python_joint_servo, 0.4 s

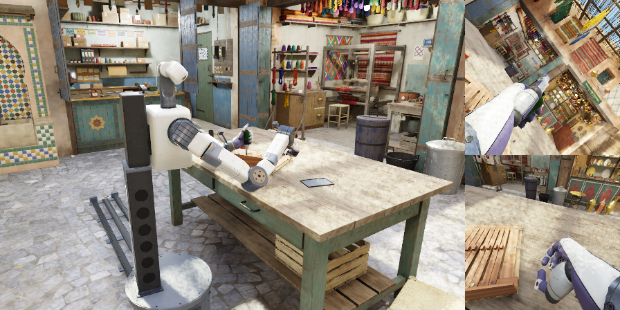R joints 50 19 -30 86 50 -76 34, 660 -62 113, -8 49 -87, 99 17 0, 1, tips 17 35 106, 18 59 108, 6 43 74, -10 40 66, -21 39 60. L joints 62 45 -95 121 132 84 12, 571 114 204, 77 -59 22, -57 -81 -16, 0, tips 68 -94 79, 21 -45 88, 5 -38 81, -11 -35 76, -28 -44 78. Torso joints 578. Base. Camera -282 -1467 609, 39 88 -28, 91 -41 -1
right.servo_j([0.870, 0.332, -0.526, 1.507, 0.871, -1.318, 0.587])
right.gripper.move(0.001)
right.move_thumb(0.017, 0.035, 0.106)
right.move_index(0.018, 0.059, 0.108)
right.move_middle(0.006, 0.043, 0.074)
right.move_ring(-0.010, 0.040, 0.066)
right.move_little(-0.021, 0.039, 0.060)
left.servo_j([1.076, 0.783, -1.658, 2.114, 2.307, 1.471, 0.218])
left.gripper.move(0.000)
left.move_thumb(0.068, -0.094, 0.079)
left.move_index(0.021, -0.045, 0.088)
left.move_middle(0.005, -0.038, 0.081)
left.move_ring(-0.011, -0.035, 0.076)
left.move_little(-0.028, -0.044, 0.078)
torso.move(0.578)
base.move(0.000, 0.000, 0.000)

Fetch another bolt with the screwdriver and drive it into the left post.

right.servo_j([0.870, 0.333, -0.526, 1.508, 0.871, -1.318, 0.587])
right.move_index(0.018, 0.059, 0.107)
left.servo_j([1.074, 0.784, -1.659, 2.112, 2.307, 1.468, 0.216])
left.move_thumb(0.064, -0.095, 0.080)
left.move_index(0.021, -0.045, 0.083)
left.move_middle(0.005, -0.040, 0.076)
left.move_ring(-0.012, -0.036, 0.072)
left.move_little(-0.029, -0.045, 0.077)
